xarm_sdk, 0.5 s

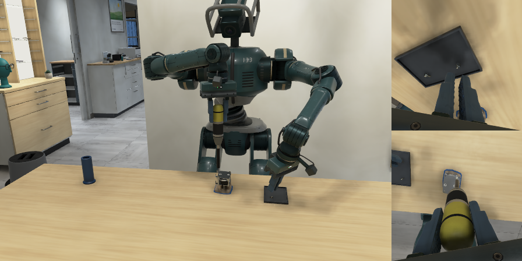R 506 -16 268, 0 0 -100, 32 -95 0, 35. L 535 167 46, -23 -27 -93, 75 -66 0, 8. Base. Camera 1529 115 530, -94 -19 -28, -19 98 -3
right.set_servo_cartesian([506.2, -16.4, 268.2, 179.9, 0.1, 19.0])
right.set_gripper_position(268)
left.set_servo_cartesian([535.1, 167.1, 46.3, 179.9, 20.9, 48.8])
left.set_gripper_position(62)
base.move(0.0, 0.0, 0.0)

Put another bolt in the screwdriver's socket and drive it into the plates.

right.set_servo_cartesian([505.9, -16.3, 269.4, 179.8, 0.1, 19.0])
right.set_gripper_position(0)
left.set_servo_cartesian([533.6, 165.3, 41.6, 179.8, 20.9, 48.7])
left.set_gripper_position(70)
